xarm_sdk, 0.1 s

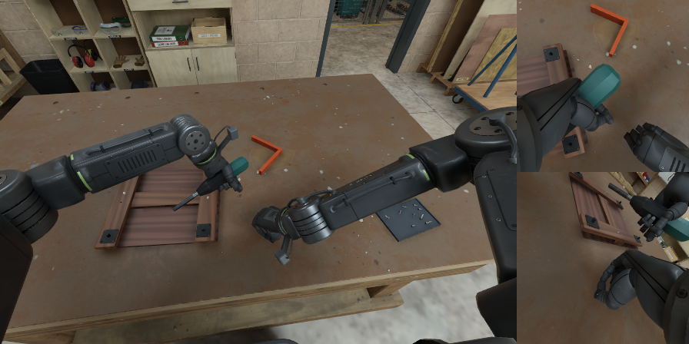R 395 -61 34, -2 -1 -100, 73 68 -2, 0, tips 15 34 90, 16 45 91, 6 36 56, -8 35 50, -18 34 45. L 492 -5 111, -56 -49 -67, -75 -6 66, 0, tips 13 -40 97, 19 -20 92, 5 -35 63, -8 -32 62, -19 -31 60. Base. Camera 132 -10 596, 65 -8 -76, -12 -99 0
right.set_servo_cartesian([394.9, -60.7, 34.4, -178.9, -0.2, 132.8])
right.set_gripper_position(0)
right.move_thumb(15.2, 34.0, 90.1)
right.move_index(15.8, 44.9, 90.9)
right.move_middle(5.5, 36.5, 56.1)
right.move_ring(-8.3, 34.8, 49.8)
right.move_little(-18.2, 34.2, 45.1)
left.set_servo_cartesian([492.0, -5.0, 110.5, 135.6, -19.2, -67.3])
left.set_gripper_position(0)
left.move_thumb(13.4, -39.5, 97.1)
left.move_index(18.5, -19.5, 92.5)
left.move_middle(4.9, -34.6, 63.3)
left.move_ring(-8.3, -32.3, 61.9)
left.move_little(-18.9, -31.4, 60.3)
base.move(0.0, 0.0, 0.0)

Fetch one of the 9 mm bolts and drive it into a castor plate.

right.set_servo_cartesian([394.6, -60.8, 34.5, -178.9, -0.1, 132.7])
right.move_thumb(15.7, 35.6, 89.6)
right.move_index(15.9, 42.9, 89.7)
right.move_middle(5.5, 36.5, 56.2)
right.move_ring(-8.4, 34.7, 49.8)
right.move_little(-17.5, 34.2, 44.4)
left.set_servo_cartesian([496.2, -73.9, 94.1, 122.7, -20.0, -58.0])
left.move_thumb(19.4, -53.7, 90.9)
left.move_index(22.5, -2.8, 74.7)
left.move_middle(5.0, -35.0, 60.6)
left.move_ring(-8.7, -33.9, 55.0)
left.move_little(-18.0, -33.2, 50.2)
base.move(0.0, -0.1, 0.0)
